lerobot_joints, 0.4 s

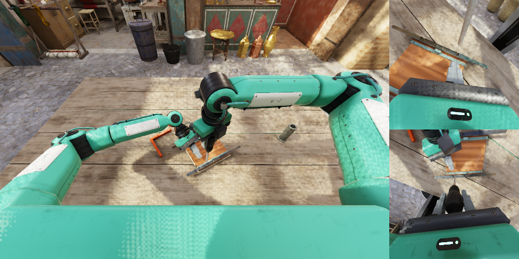R joints 88 28 -82 128 -88 97 65, 390 -52 239, 0 0 -100, 59 -81 0, 38. L joints 57 29 -81 97 110 -71 101, 427 -20 56, -54 -55 -64, -71 71 0, 0. Torso joints 619. Base. Head 0 52. Camera 131 0 643, 61 0 -79, 0 -100 0
{"right_j1.pos": 87.6, "right_j2.pos": 27.5, "right_j3.pos": -82.3, "right_j4.pos": 128.2, "right_j5.pos": -87.9, "right_j6.pos": 96.5, "right_j7.pos": 64.6, "right_grip.pos": 34, "left_j1.pos": 57.0, "left_j2.pos": 28.7, "left_j3.pos": -80.7, "left_j4.pos": 96.7, "left_j5.pos": 109.6, "left_j6.pos": -70.9, "left_j7.pos": 100.9, "left_grip.pos": 0, "t1.pos": 619.1, "forward.pos": 0.0, "left.pos": 0.0, "turn_left.pos": 0.0, "pan.pos": 0.0, "tilt.pos": 52.0}

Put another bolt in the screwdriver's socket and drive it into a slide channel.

{"right_j1.pos": 84.8, "right_j2.pos": 27.8, "right_j3.pos": -84.9, "right_j4.pos": 128.4, "right_j5.pos": -92.2, "right_j6.pos": 95.0, "right_j7.pos": 64.3, "right_grip.pos": 25, "left_j1.pos": 56.9, "left_j2.pos": 27.8, "left_j3.pos": -83.4, "left_j4.pos": 95.9, "left_j5.pos": 104.0, "left_j6.pos": -69.5, "left_j7.pos": 102.2, "left_grip.pos": 0, "t1.pos": 619.2, "forward.pos": 0.0, "left.pos": 0.2, "turn_left.pos": 0.0, "pan.pos": 0.1, "tilt.pos": 52.0}
